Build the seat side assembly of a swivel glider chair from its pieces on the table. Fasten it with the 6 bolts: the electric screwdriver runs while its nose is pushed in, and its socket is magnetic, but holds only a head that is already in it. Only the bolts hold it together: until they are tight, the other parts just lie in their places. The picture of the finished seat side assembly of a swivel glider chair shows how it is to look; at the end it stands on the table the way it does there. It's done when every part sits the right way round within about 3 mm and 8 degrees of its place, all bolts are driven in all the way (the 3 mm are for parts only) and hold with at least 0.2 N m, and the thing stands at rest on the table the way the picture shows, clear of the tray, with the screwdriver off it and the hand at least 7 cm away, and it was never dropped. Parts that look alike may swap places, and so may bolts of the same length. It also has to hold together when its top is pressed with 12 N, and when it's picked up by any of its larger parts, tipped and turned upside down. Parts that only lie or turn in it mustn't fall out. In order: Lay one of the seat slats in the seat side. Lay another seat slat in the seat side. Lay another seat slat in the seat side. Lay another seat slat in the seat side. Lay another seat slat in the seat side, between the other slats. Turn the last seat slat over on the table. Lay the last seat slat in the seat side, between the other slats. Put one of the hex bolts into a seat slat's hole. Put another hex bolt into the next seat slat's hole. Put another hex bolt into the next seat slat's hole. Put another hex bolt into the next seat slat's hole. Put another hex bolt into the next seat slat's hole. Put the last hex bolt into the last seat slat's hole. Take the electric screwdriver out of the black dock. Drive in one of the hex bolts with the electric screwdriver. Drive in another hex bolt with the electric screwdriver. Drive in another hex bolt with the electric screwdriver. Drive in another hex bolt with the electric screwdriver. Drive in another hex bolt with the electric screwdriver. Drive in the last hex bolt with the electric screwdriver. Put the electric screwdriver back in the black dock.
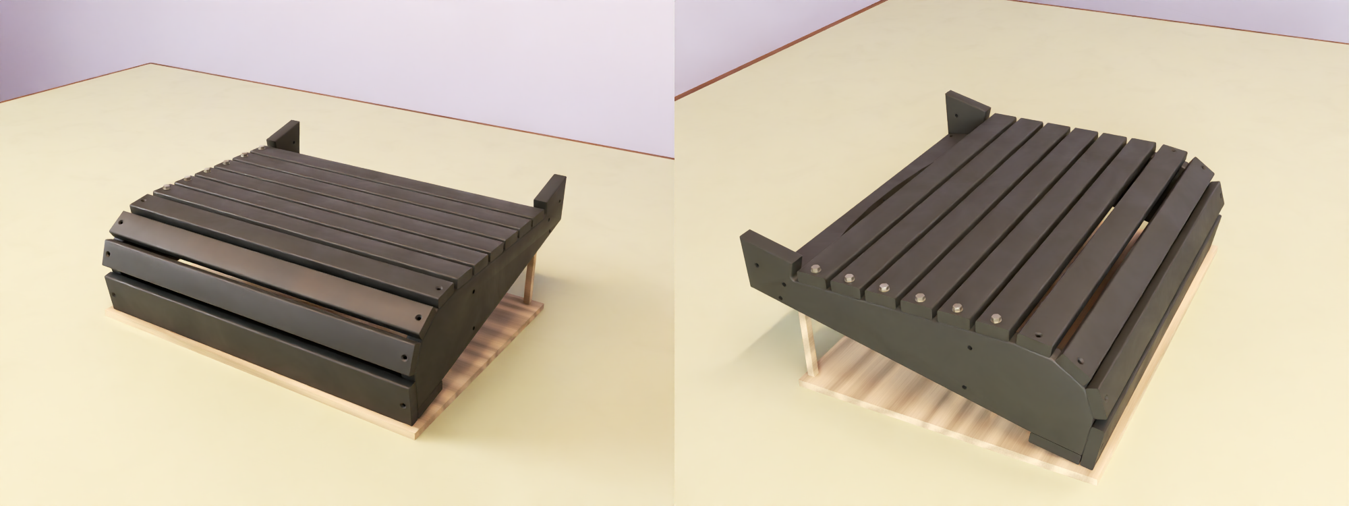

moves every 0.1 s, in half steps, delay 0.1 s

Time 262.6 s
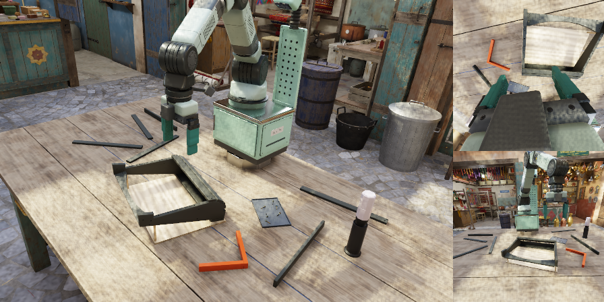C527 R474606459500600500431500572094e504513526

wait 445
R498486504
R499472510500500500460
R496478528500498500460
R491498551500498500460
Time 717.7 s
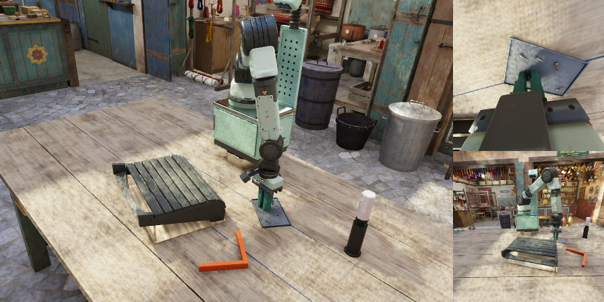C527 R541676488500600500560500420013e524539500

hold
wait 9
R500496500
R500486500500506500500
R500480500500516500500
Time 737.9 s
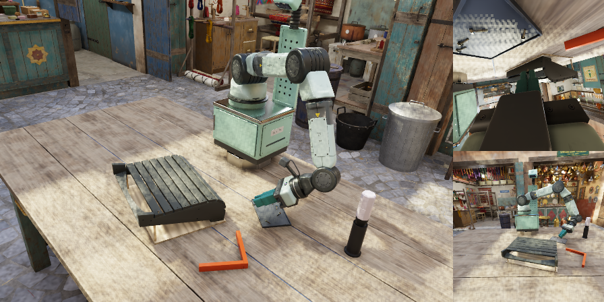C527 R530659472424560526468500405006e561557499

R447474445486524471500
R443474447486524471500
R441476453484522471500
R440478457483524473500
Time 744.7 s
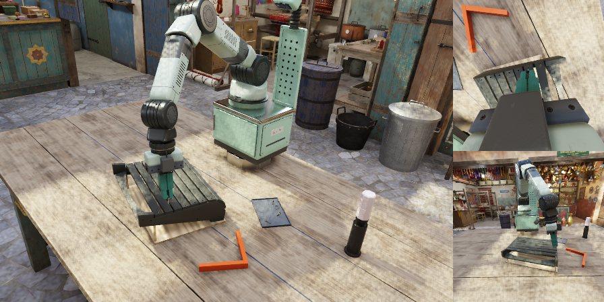C527 R465642451508598482409500460005e480532521

R500510500
R498510500
R498510502
R498510502
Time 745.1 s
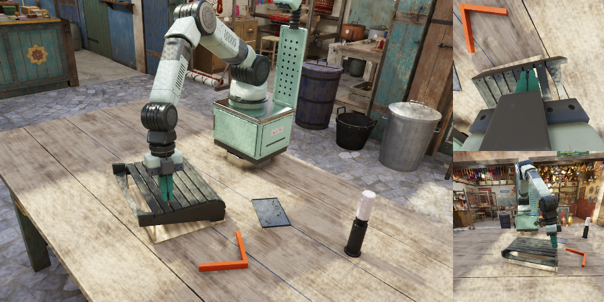C527 R465644451508598482409500459005e479533521

R498510500
R500510500
R500510502
R500510502
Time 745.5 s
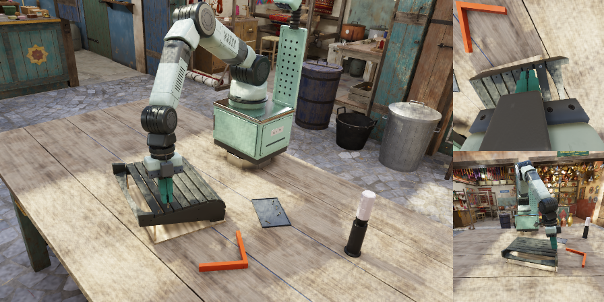C527 R465646451508598482409500459005e479534520

R500508500
hold
hold
hold
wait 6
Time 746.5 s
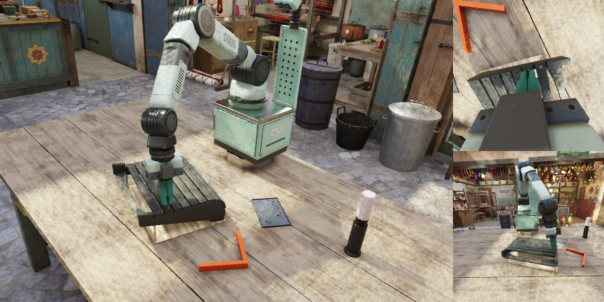C527 R465647451508598482409500459005e478535520

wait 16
R500504502
R500508502
R500508502
R500506500
R500504500
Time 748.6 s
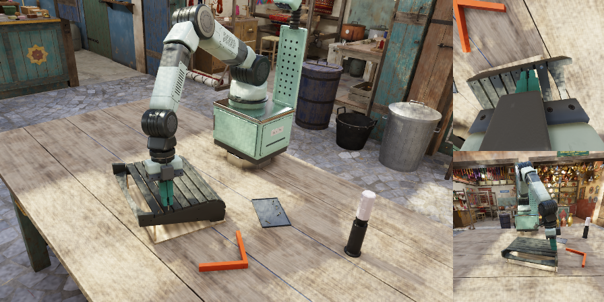C527 R465648451508598482409500460005e478536520

R500504500
R500504500
R500504500
hold
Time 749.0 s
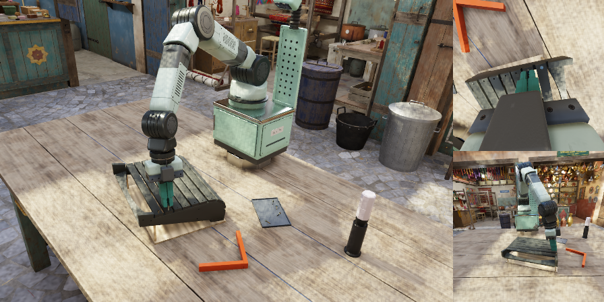C527 R465649451508598482409500460005e478536519

R498504500
hold
R500504502
R502504502
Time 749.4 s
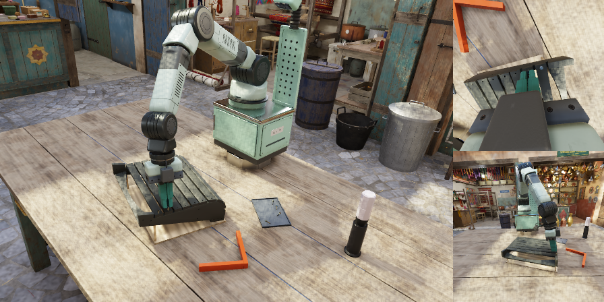C527 R465650451508598482409500459005e478537519

R504504500
R502504500
R500504498
hold
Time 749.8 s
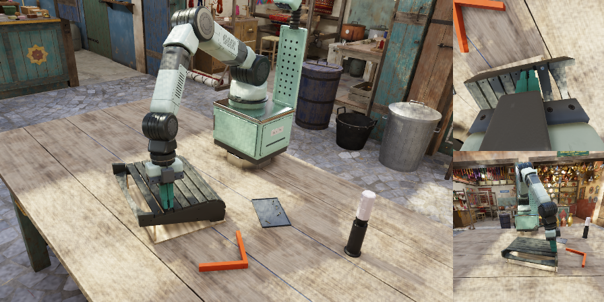C527 R465651451508598482409500459005e478537519

R498504500
hold
R500504500
hold
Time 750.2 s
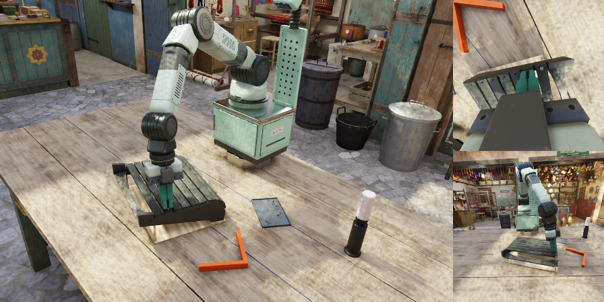C527 R465651451508598482409500459005e478537519

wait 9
R500502502
hold
R500504500
hold
hold
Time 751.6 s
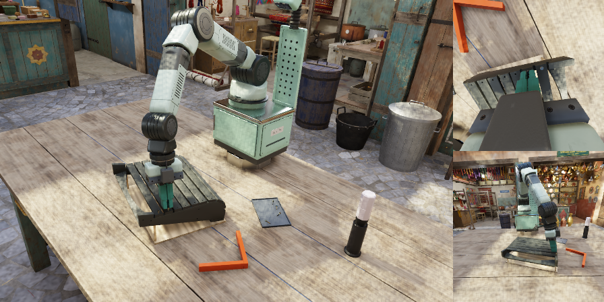C527 R465651451508598482409500460006e478537519

hold
hold
R500502500
hold
hold
R498504500
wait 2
R498502500
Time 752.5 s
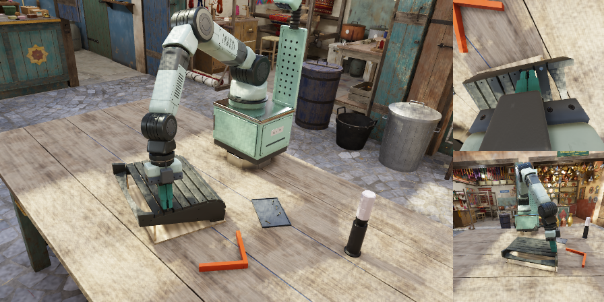C527 R465651451508598482409500459006e477537519

hold
hold
hold
hold
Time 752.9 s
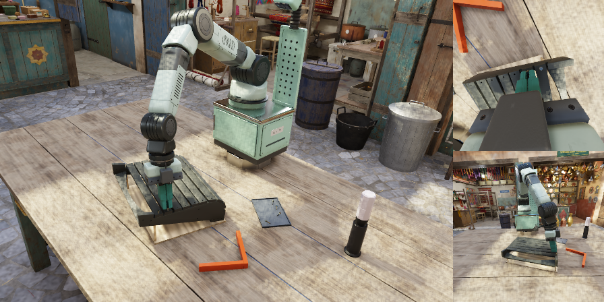C527 R465651451508598482409500459006e477538519

hold
R500504500
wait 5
Re488506505
hold
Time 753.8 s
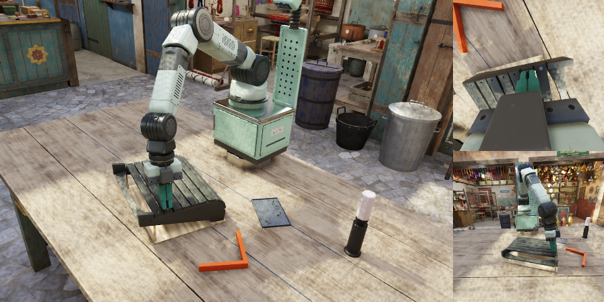C527 R465651451508598482409500460006e477538519

hold
hold
hold
R500502502500502500500
R502502502500514500500
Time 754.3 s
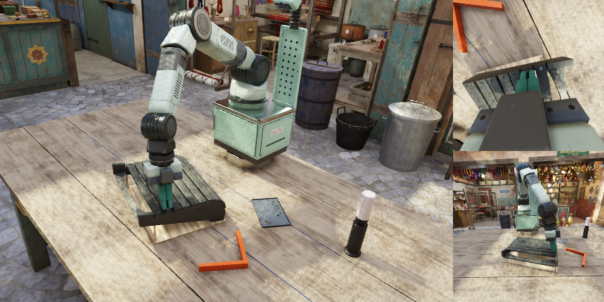C527 R465651451508598482409500459006e476538520

R502502502502528500500
R504502502502538500500
R504502502500538500500
R504504502500540500500
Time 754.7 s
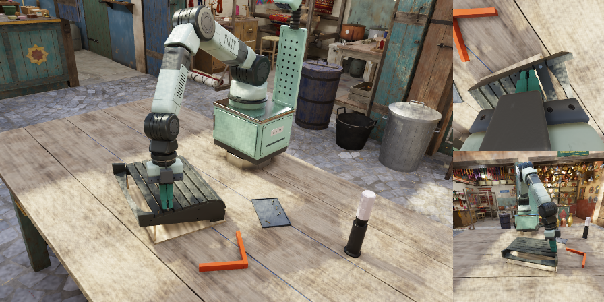C527 R465651451505598481403500476006e479536518

R504502500502540500500
R504502500502538500500
R504504500500538500500
R504502500500540500500
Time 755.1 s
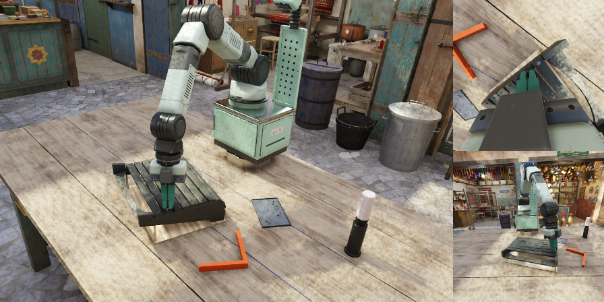C527 R466651452499598481400500505006e486534515

R504502500500538500500
R504502500500538500500
R502504498500538500500
R504504498500540500500
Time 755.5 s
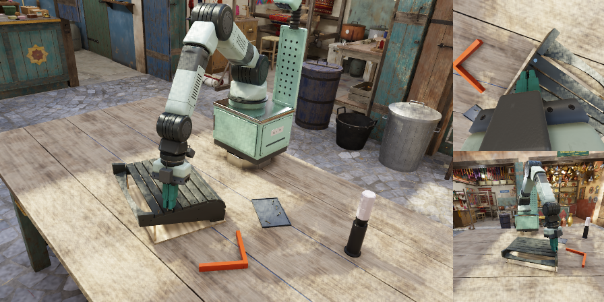C527 R467651451493598481406500534006e493533512

R502502498500538500500
R502502498500540498500
R502502498500540498500
R502502498500538500500
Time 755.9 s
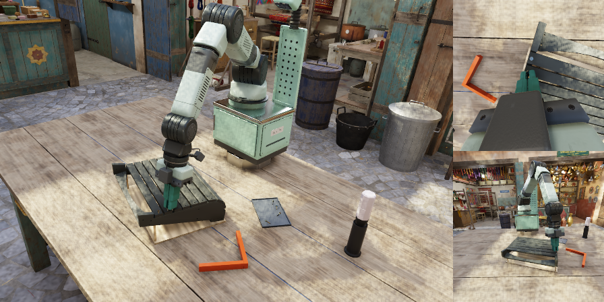C527 R467651451488598484420500560006e500533509

R502502498500538500500
R502502496500538500500
R502502496500540500500
R502502496500540500500
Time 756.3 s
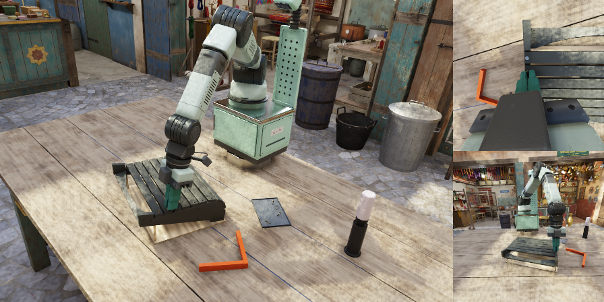C527 R468651451485598488440500580006e507535506

R500502496500538500500
R500502498500524500500
R500504498500510502500
hold
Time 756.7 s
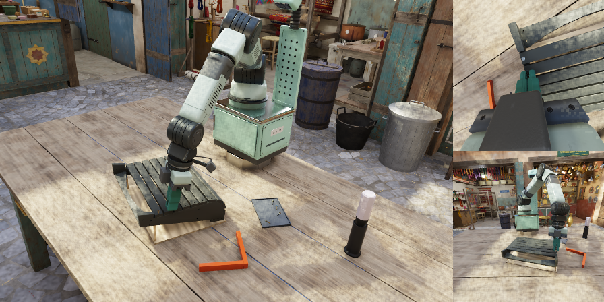C527 R468651450482598493462500592006e512537503

hold
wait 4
R500502500
R500500500
R500498500
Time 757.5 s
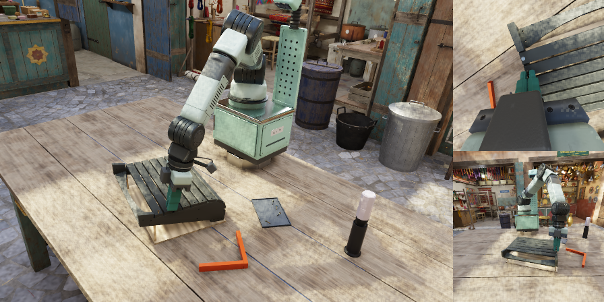C527 R468651450481598493463500593006e513537503

hold
hold
hold
hold
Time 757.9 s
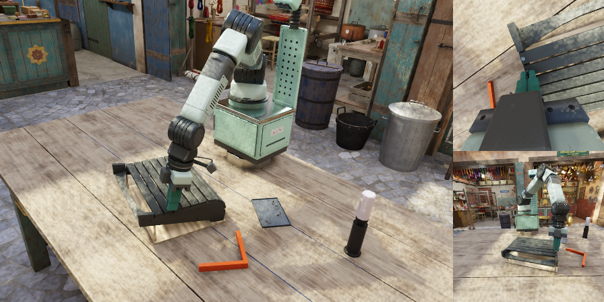C527 R468651450482598493463500593006e513537503

hold
hold
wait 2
R500496500
hold
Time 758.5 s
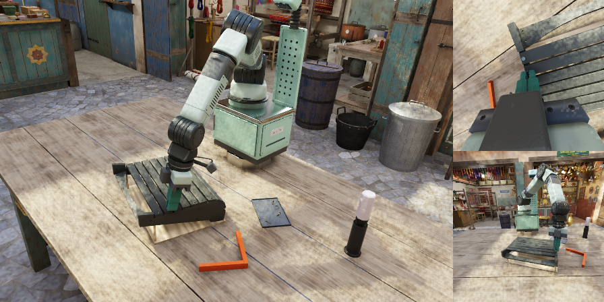C527 R468651450482598493463500593005e513537503

hold
hold
hold
hold
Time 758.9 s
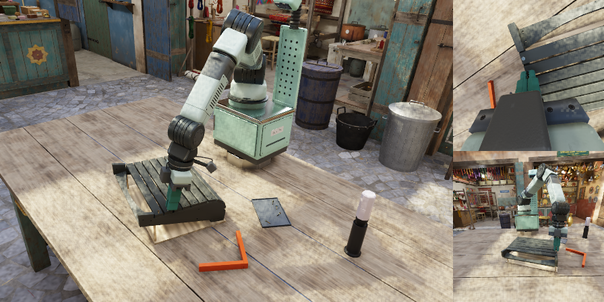C527 R468650450482598493463500593005e513537503

hold
hold
R500498500500500500514
R498500502500500500507
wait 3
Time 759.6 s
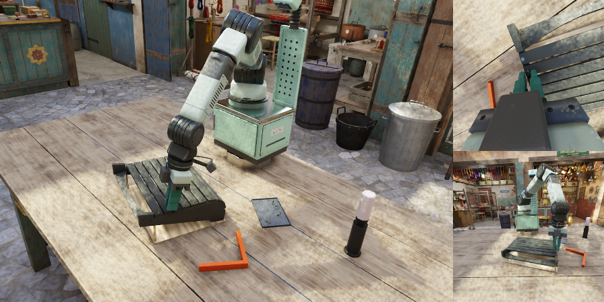C527 R468650450482598493463500593012e513537503

hold
hold
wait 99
R504490500500496500516
R508476502500492498500
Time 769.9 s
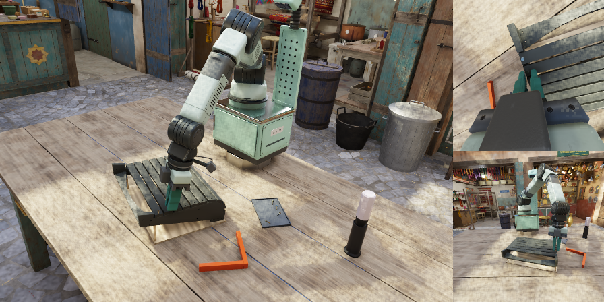C527 R468650450481598493463500593012e513537503

R518470505500480498500
R528476508500464498500
R543482512502450498500
R555482515504436498500
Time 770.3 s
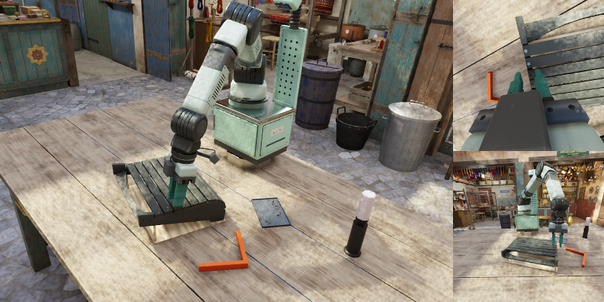C527 R472645451484598490449500586028e512531507

R561482519504430498500
R561482521504428498500
R563486521504428498500
R563490523504428498500
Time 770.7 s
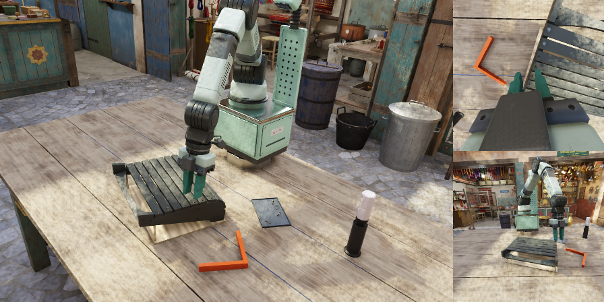C527 R484642455491599486414499551028e510523513

R561494523504428498500
R561496521506426498500
R563496521506428500500
R563498523504428500500
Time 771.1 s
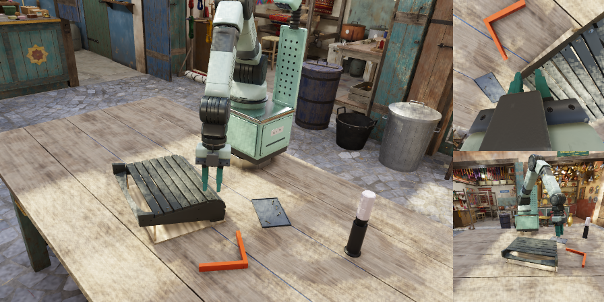C527 R498640460500599487400500497028e507519518

R563500523504426500500
R559500523504426502500
R559500521504430502500
R561500521504428502500
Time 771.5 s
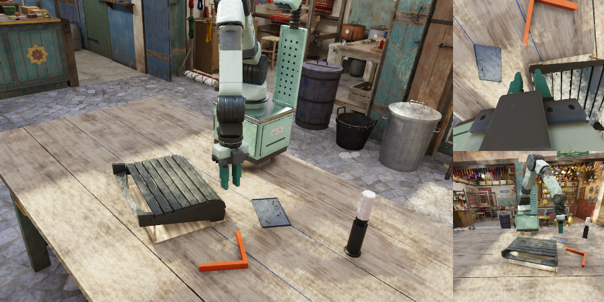C527 R511640464505600492416500446028e506517520

R559504521502428504500
R559508521502426504500
R557514523502430502500
R559524523502430504500
